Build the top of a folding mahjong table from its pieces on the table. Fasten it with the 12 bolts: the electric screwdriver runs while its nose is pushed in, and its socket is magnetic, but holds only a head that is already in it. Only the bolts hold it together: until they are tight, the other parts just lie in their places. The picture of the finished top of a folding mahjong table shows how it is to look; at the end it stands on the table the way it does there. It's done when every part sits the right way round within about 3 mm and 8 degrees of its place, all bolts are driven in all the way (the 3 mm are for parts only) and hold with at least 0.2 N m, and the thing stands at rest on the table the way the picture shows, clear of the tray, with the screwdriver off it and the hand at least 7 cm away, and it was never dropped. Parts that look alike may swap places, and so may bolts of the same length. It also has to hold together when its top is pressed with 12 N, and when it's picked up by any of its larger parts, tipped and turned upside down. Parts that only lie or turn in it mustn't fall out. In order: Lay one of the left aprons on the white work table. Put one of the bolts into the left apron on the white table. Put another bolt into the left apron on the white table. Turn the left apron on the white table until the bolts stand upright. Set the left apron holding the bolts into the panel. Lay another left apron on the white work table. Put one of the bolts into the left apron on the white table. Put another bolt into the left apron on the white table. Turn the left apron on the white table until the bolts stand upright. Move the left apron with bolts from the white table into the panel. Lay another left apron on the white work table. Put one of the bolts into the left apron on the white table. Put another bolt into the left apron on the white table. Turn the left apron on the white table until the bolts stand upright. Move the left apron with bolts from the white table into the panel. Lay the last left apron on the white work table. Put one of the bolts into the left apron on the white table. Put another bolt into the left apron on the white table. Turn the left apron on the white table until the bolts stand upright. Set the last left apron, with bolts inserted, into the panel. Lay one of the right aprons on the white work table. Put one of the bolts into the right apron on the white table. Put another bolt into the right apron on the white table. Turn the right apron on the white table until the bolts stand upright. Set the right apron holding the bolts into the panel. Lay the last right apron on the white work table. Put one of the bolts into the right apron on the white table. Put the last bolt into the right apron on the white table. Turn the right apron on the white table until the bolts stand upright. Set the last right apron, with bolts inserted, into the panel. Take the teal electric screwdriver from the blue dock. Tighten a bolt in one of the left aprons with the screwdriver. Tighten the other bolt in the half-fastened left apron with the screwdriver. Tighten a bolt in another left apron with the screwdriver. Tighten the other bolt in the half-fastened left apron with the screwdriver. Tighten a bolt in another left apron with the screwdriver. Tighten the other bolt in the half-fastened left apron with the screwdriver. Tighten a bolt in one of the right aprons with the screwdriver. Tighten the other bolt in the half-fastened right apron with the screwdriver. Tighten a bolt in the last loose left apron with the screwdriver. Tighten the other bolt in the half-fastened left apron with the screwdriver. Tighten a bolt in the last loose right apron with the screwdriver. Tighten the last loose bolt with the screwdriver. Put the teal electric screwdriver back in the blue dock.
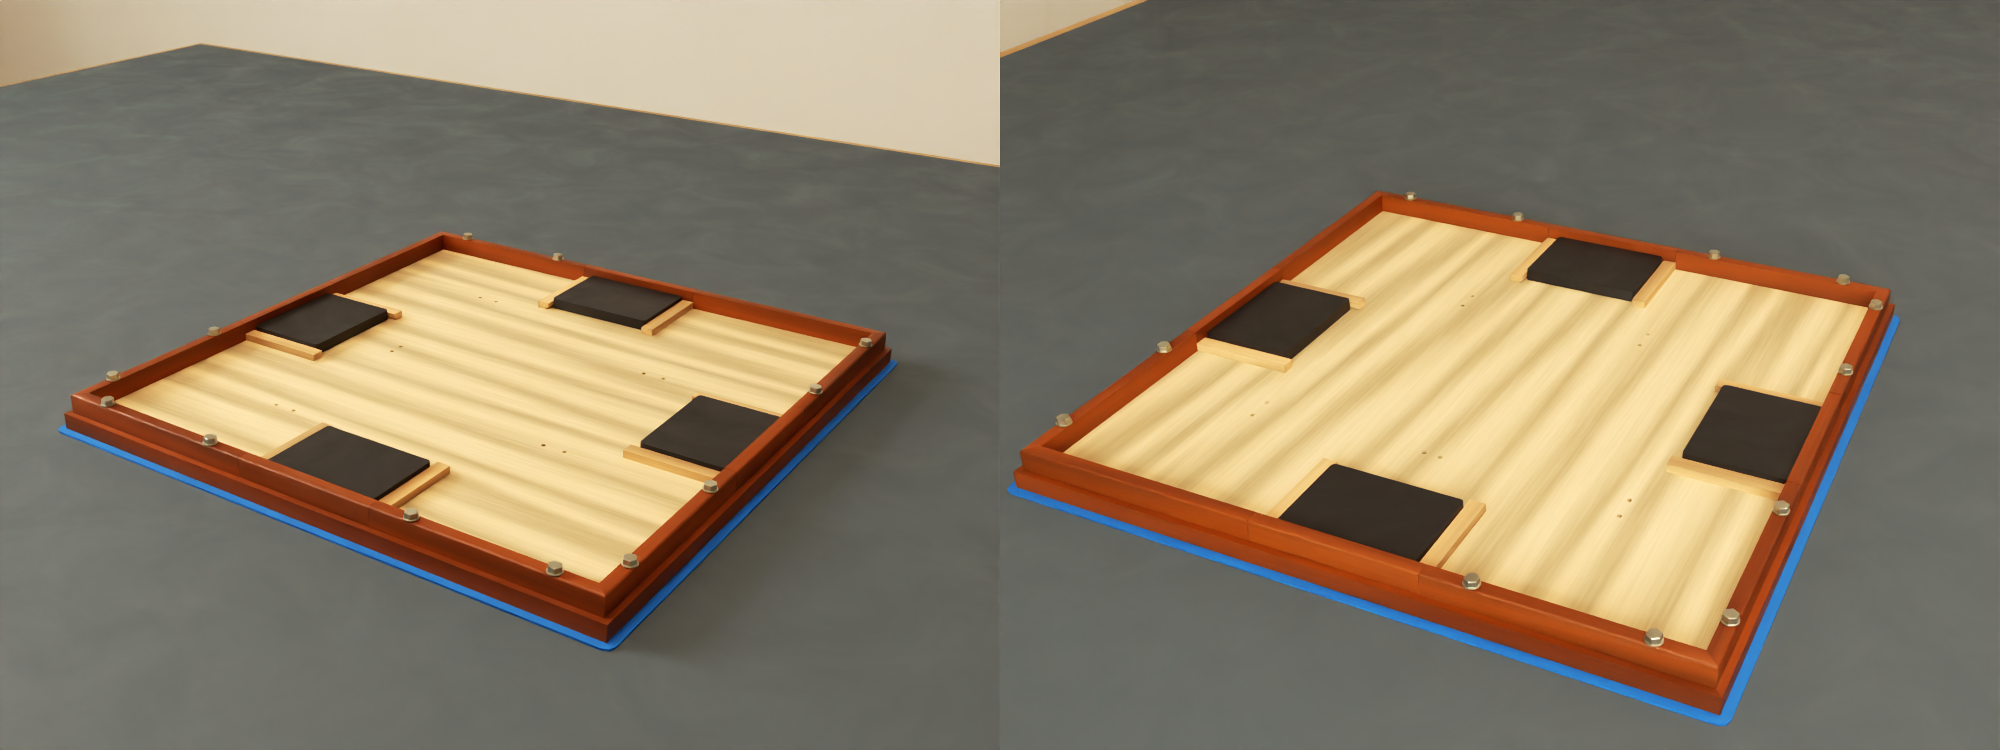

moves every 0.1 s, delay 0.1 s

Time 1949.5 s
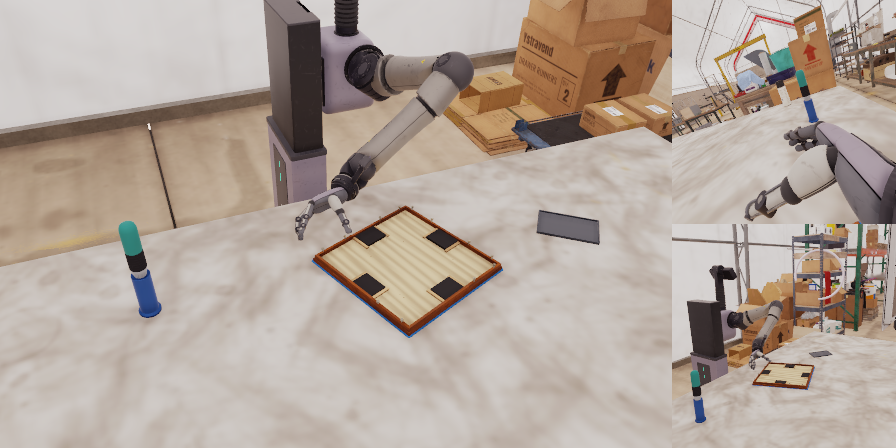C537 R496686497504531405400499496081t512489603i518589604m503590605r490590602e568628567

R485499546489536502500
R487500539490531501500
R491500529493523501500
R494500520496516501500
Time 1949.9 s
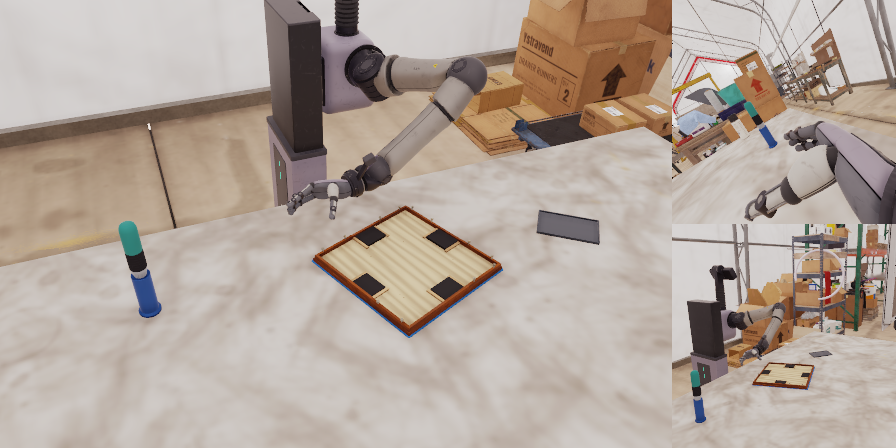C537 R488685514458516411410500543081t512489603i518589604m503590605r490590602e577633573

R497499511498510501500
hold
hold
hold
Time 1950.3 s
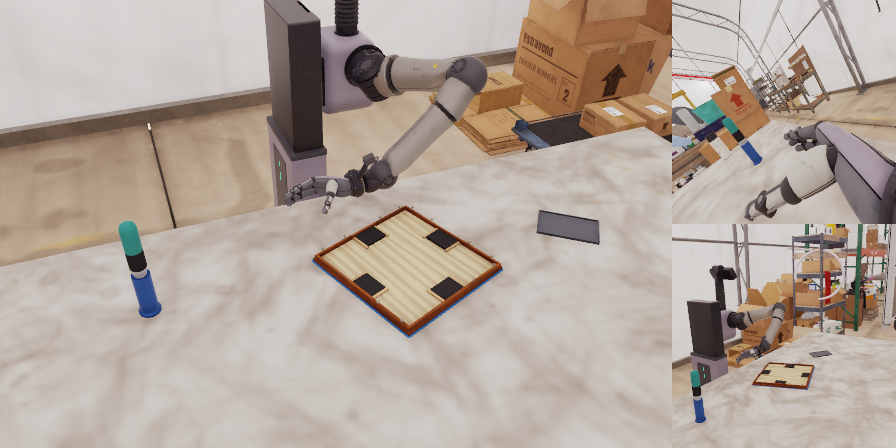C537 R486684518448513416415501553081t512489603i518589604m503590605r490590602e576633572

hold
hold
R500500501 B498500500
B490500500
B479501500
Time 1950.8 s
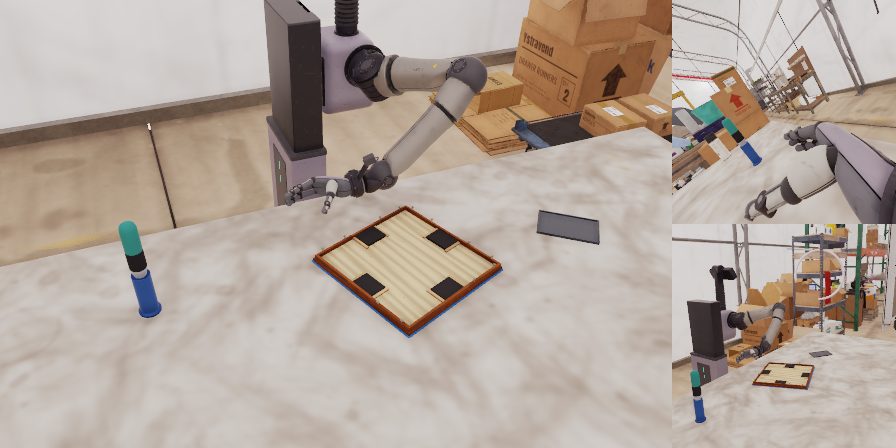C537 R485684518448513416415500553081t512489603i518589604m503590605r490590602e575633572

B467501500
B456502500
B446502499
B440502499
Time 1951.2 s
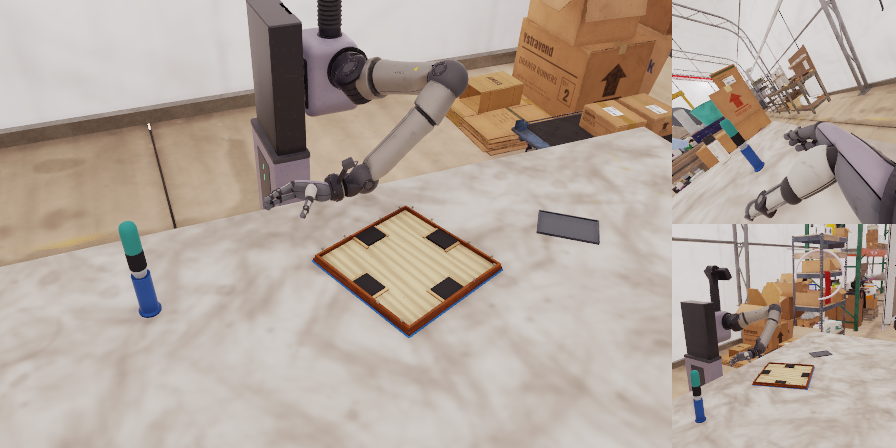C537 R469685512448513416415500553081t512489603i518589604m503590605r490590602e559633566

B435502500
B433503500
B432503499
B435502499
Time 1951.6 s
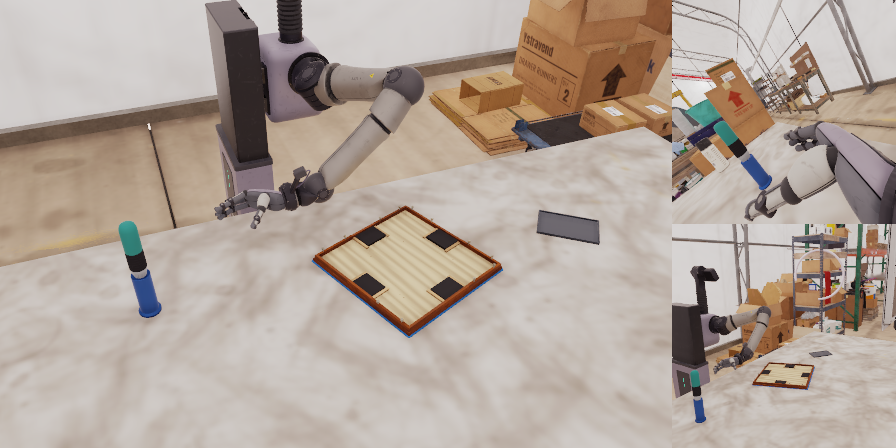C537 R442685502447514416415501553081t512489603i518589604m503590605r490590602e532633556

B439502500
B446502500
B454502500
B465501499
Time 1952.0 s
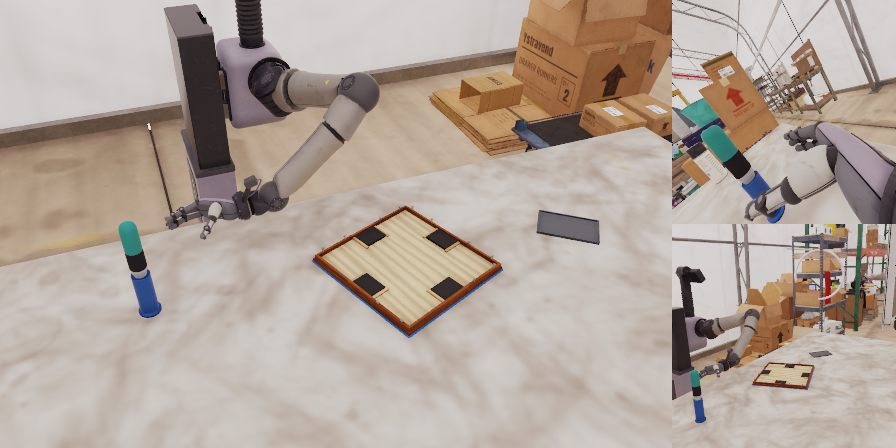C537 R421685495447514416415501553081t512489603i518589604m503590605r490590602e515633550

B476501499
B488500500
hold
hold
